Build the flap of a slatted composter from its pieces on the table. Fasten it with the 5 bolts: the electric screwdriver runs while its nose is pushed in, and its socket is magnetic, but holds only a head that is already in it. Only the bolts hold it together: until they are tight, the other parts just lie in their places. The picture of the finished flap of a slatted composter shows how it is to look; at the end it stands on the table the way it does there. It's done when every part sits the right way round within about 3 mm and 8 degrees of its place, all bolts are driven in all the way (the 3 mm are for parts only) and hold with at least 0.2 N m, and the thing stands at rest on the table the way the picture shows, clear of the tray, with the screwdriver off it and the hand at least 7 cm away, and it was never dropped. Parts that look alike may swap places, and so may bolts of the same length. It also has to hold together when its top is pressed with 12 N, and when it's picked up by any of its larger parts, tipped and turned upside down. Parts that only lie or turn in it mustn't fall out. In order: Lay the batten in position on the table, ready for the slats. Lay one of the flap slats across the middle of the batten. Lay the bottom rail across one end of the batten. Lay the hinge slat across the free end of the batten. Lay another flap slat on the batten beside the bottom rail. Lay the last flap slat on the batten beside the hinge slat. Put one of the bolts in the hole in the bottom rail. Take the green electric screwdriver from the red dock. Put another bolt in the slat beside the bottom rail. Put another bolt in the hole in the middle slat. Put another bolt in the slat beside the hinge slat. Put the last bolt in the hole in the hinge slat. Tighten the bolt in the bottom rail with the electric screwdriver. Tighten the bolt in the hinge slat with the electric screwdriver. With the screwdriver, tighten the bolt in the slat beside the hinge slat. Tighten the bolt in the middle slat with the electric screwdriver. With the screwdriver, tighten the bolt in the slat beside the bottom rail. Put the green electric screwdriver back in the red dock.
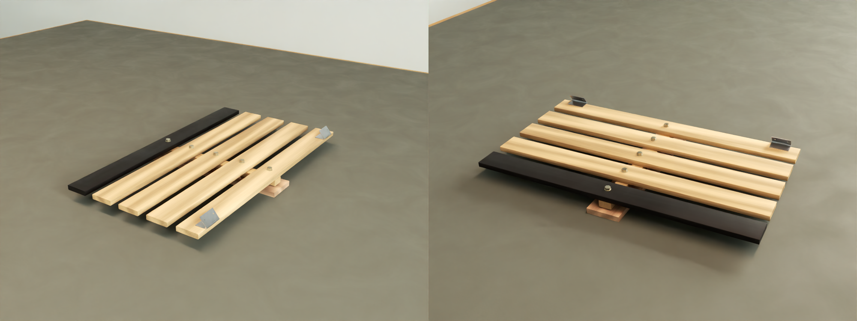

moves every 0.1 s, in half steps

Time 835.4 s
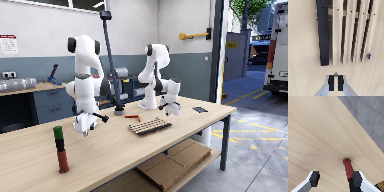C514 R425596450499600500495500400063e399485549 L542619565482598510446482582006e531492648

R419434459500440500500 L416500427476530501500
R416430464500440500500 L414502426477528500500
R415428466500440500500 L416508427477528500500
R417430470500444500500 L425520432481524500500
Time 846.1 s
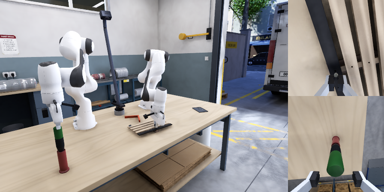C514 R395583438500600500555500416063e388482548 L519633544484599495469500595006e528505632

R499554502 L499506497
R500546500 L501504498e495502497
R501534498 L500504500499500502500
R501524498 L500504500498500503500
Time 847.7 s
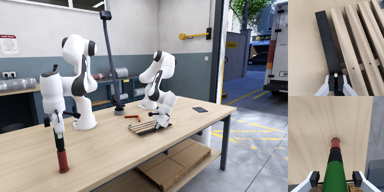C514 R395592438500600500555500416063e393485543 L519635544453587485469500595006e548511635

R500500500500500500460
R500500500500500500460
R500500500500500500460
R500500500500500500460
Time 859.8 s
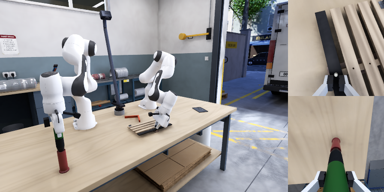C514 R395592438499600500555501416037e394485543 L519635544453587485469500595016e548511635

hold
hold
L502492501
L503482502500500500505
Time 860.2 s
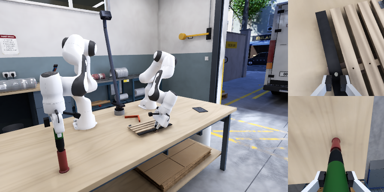C514 R395592438499600500555501416037e394485543 L519635544453587485469500595015e548511635

L509466508
L517456515
L535452531501500494500
L556456551507500485500
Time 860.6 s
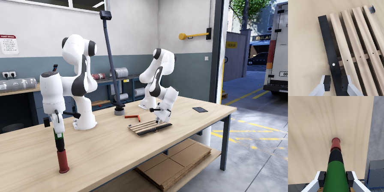C514 R395592438499600500555501416037e394485543 L523626547455588485469500595020e547504641

L573466569508498479500
L583478579510498476500
L582490584511500474500
L581496581512500472500
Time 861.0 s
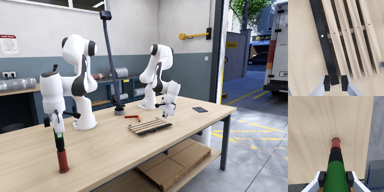C514 R395592438499600500555501416037e394485543 L539621563470595490468500595020e541493651

L579502582512500472500
L579504585511498474500
L582504588511498474500
L585502590512500472500
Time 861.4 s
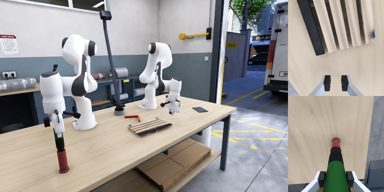C514 R395592438499600500555501416037e394485543 L555622580488599497467498594020e537488658

L585500590512500472500
L583500589512498472500
L579502585510498473500
L577502581510500473500
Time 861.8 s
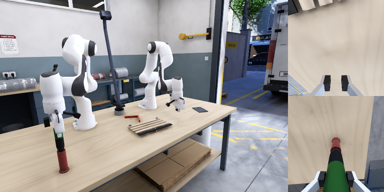C514 R395592438499600500555501416037e394485543 L572622598507600505466498594020e535485664

L578502579510500473500
L580500580511498471500
L579500585511498471500
L578500586510498473500
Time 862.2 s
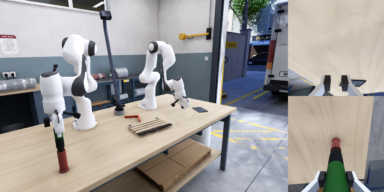C514 R395592438499600500555501416037e394485543 L588622615526596512465498594020e537484668

L580500587511500474500
L584502588511500474500
L584500585510500473500
L582500584510498473500
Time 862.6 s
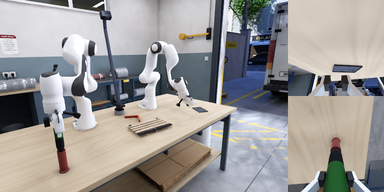C514 R395592438499600500555501416037e394485543 L605622633543588518464499593020e541484670

L578500583510498473500
L577502585510500473500
L577506585510500473500
L581512581510500473500
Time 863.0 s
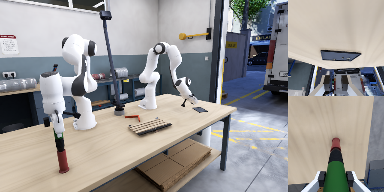C514 R395592438499600500555501416037e394485543 L622622650559577523464500593020e546487670

L576524571508498479500e544532471
L562538555505500489500
L544544535503500495500
L529540518
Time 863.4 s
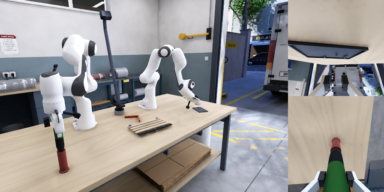C514 R395592438499600500555501416037e394485543 L635629663567570526463500593020e556494664

L514528504
hold
hold
hold
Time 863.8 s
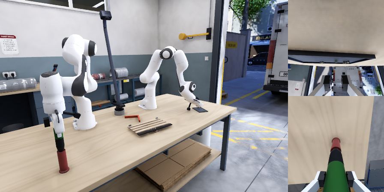C514 R395592438499600500555501416037e394485543 L637633663567569526463500593020e559497662

L500500500
hold
hold
hold
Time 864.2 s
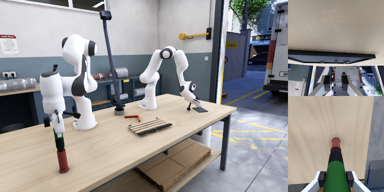C514 R395592438499600500555501416037e394485543 L637633663567569526463500593020e559497662

hold
hold
hold
hold
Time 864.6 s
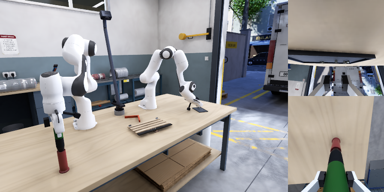C514 R395592438499600500555501416037e394485543 L637633663567569526463500593020e559497662

hold
hold
hold
hold
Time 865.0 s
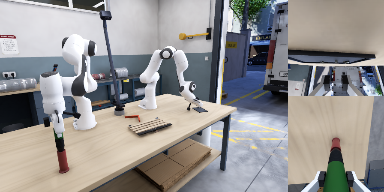C514 R395592438499600500555501416037e394485543 L637633663567569526463500593020e559497662

hold
hold
hold
hold
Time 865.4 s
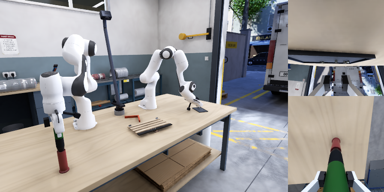C514 R395592438499600500555501416037e394485543 L637633663567569526463500593020e559497662

hold
hold
hold
hold
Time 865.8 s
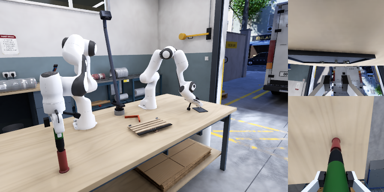C514 R395592438499600500555501416037e394485543 L637633663567569526463500593020e559497662

hold
hold
hold
hold
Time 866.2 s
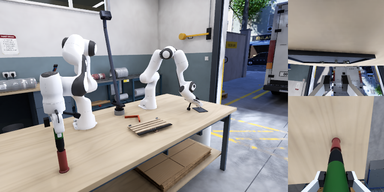C514 R395592438499600500555501416037e394485543 L637633663567569526463500593020e559497662

hold
hold
hold
hold
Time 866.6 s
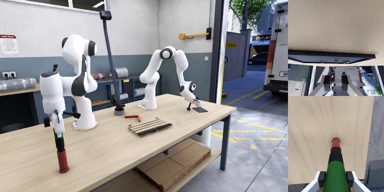C514 R395592438499600500555501416037e394485543 L637633663567569526463500593020e559497662

hold
hold
hold
hold
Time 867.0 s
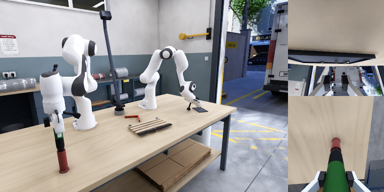C514 R395592438499600500555501416037e394485543 L637633663567569526463500593020e559497662

hold
hold
hold
hold
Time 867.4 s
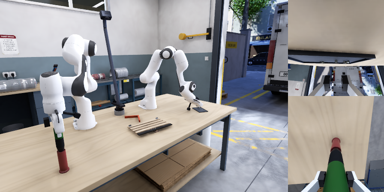C514 R395592438499600501555501416037e394485543 L637633663567569526463500593020e559497662

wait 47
L500502500500500500494
L505510503500498500500
L512520507
L515528507500496500500
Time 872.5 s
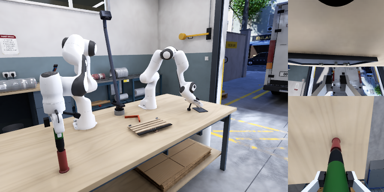C514 R395592438499600501555501416037e394485543 L638635664567570527462500593014e561498662

L511528505
L506520501
L505510503
L502506501
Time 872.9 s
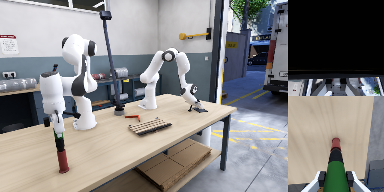C514 R395592438499600501555501416037e394485543 L640639664566569528461500592014e564502660

hold
hold
hold
L500500500500500500486
hold
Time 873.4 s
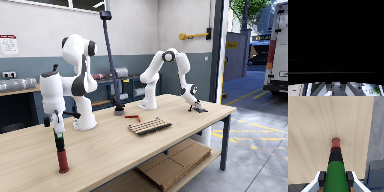C514 R395592438499600501555501416037e394485543 L640639665566569528461500592012e564502660

hold
hold
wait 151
L500496500
L499482497
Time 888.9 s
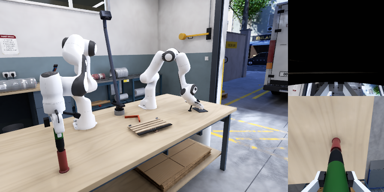C514 R395592438499600501555501416037e394485543 L640639665566569528461500592007e564502660

L497466493
L489452484
L480448468498498503500
L460454442493496507500
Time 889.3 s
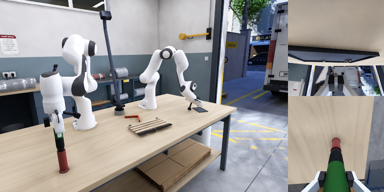C514 R395592438499600501555501416037e394485543 L638630661566570528461500592007e558496663

L445470421488494511500
L436488409487494513500
L435500408486496515500
L433502407486496515500
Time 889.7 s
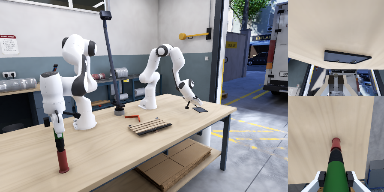C514 R395592438499600501555501416037e394485543 L625627644558578524457504590007e550491663

L435500408486494515500
L439502405486494515500
L439506408486494515500
L435502411486494515500
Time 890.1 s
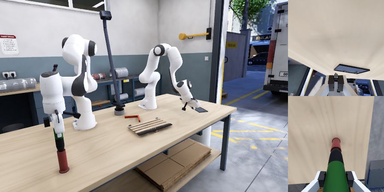C514 R395592438499600501555501416037e394485543 L612627624548586518452508587007e546490660

L432498413486494515500
L427496417488494516500
L421498423488494516500
L416500427488494516500
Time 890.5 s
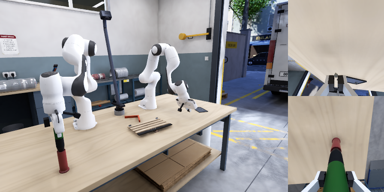C514 R395592438499600501555501416037e394485543 L597627607537592513447510584007e542489658

L413502427488494516500
L412500429488494516500
L408496431488492516500
L407494433488492516500
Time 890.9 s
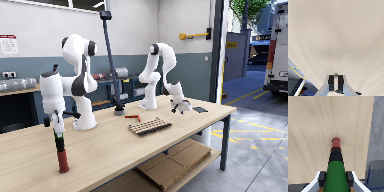C514 R395592438499600501555501416037e394485543 L579627593526596507441511580007e539489656

L407494433489494517500
L410494437488494519500
L409492439488492519500
L406490439489492517500
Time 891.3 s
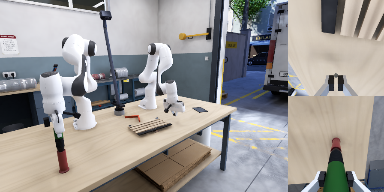C514 R395592438499600501555501416037e394485543 L559625579514599500435509576007e536490654

L402488442491494518500
L404486445491494518500
L408484448491492518500
L405484444491492518500
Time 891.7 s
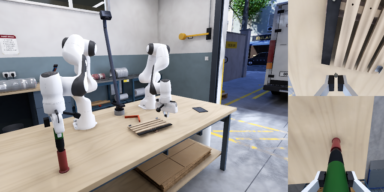C514 R395592438499600501555501416037e394485543 L539622567502600494430505571007e534490651

L402488442491492518500
L401494443491494518500
L407506449492494514500
L425528458495496508500
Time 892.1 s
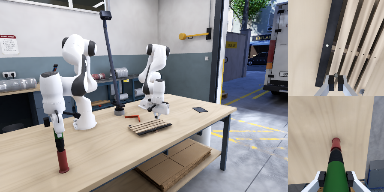C514 R395592438499600501555501416037e394485543 L519621556490599489426500567007e532494646

L447548467497500505500
L476552485
L493540496
L503522499
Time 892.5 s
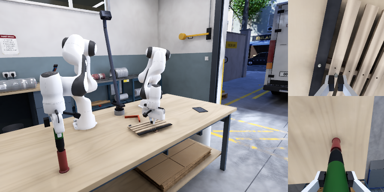C514 R395592438499600501555501416037e394485543 L512630552488599488426500567007e532500638

L502508501
hold
hold
hold
hold
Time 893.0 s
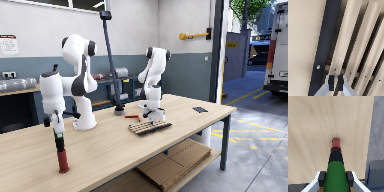C514 R395592438499600501555501416037e394485543 L513631552488598487426500567007e532501637

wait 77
L500502500
L500508500
L500512500
L500514500
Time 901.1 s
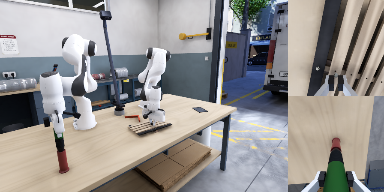C514 R395592438499600501555501416037e394485543 L513633552488599487426500567007e532502636

L500510500
L500508500
L500504500
L502504501
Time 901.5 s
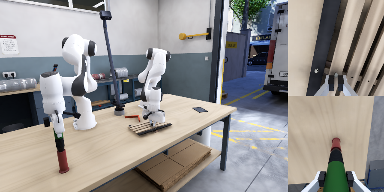C514 R395592438499600501555501416037e394485543 L513634552488598487426500567007e532503635

L501504498496500502500
L501504498494500506500
L500502500489498510500
L498502499484500514500
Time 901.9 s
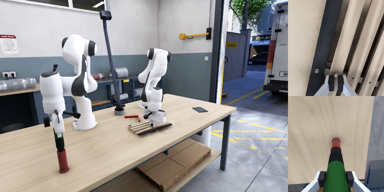C514 R395592438499600501555501416037e394485543 L513635552484597482426500567007e535503635

L500502500481500519500
L501504503477500521500
L503502502477500521500
L502502501481500519500
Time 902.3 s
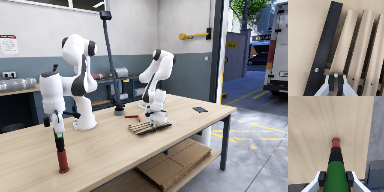C514 R395592438499600501555501416037e394485543 L513635552471590468426500567007e547508636

L503502499486500515500
hold
hold
hold
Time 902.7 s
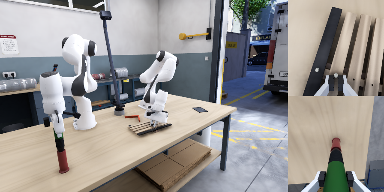C514 R395592438499600501555501416037e394485543 L513635552467587464426500567007e554512638

hold
hold
hold
hold
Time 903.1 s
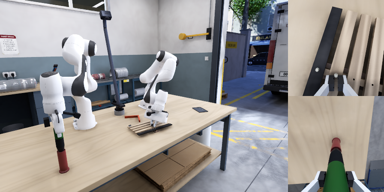C514 R395592438499600501555501416037e394485543 L513635552467587464426499567007e554512638

hold
hold
hold
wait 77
L500500500500500500514
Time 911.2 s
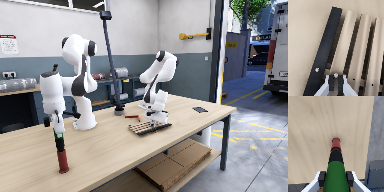C514 R395592438499600501555501416037e394485543 L513635552467587464426500567007e554512638

L500500500500500500509
hold
hold
L500498500
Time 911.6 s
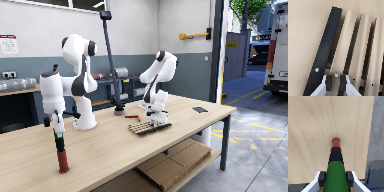C514 R395592438499600501555501416037e394485543 L513635552467587464426500567016e554512638

L501488503
L504476505500500500505
L510460506500498500500
L515450509502494501500
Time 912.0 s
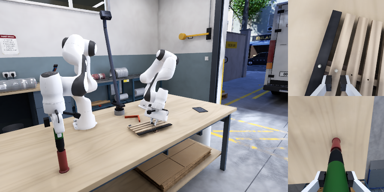C514 R395592438499600501555501416037e394485543 L514631553467587464425500567016e554508641

L534438514508480503500
L551434520516462505500
L565434521519446507500
L570444524521438508500
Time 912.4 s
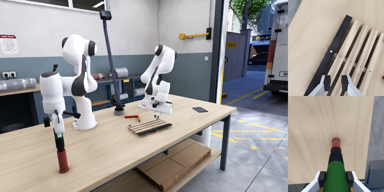C514 R395592438499600501555501416037e394485543 L523618556473589464411492546021e551497652

L575452523518434509500
L578456522516432508500
L579460525514432508500
L577460527512432507500
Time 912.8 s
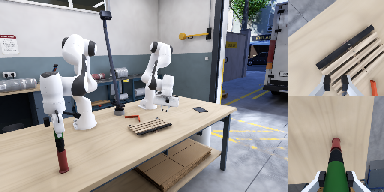C514 R395592438499600501555501416037e394485543 L539608561485592464401483498021e541487662

L577466531509432508500
L576468537506432509500
L576474545503432511500
L575474546500432512500
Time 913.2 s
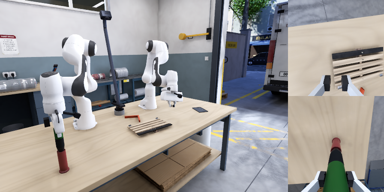C514 R395592438499600501555501416037e394485543 L555602569496593463416477451021e532482668

L572482554500434512500
L569484559497434512500
L566492564493434515500
L565498566492434514500
